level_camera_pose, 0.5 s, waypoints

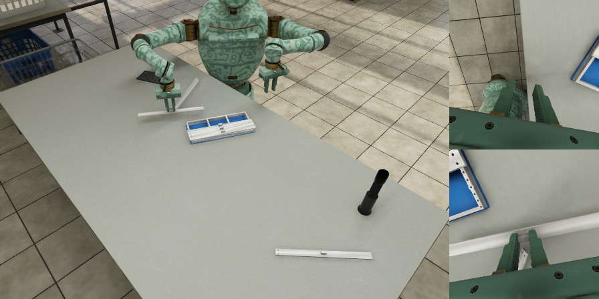R -263 895 1200, 0 100 0, -99 0 -17, 17. L 211 852 1293, 0 100 0, -90 0 -43, 30. Base. Camera 965, -1 70 72, 100 1 0
R434724550500600500401500483017 L553713573500600500410500457030 B500500500

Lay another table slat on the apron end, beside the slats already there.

R478723539500600499403500475000
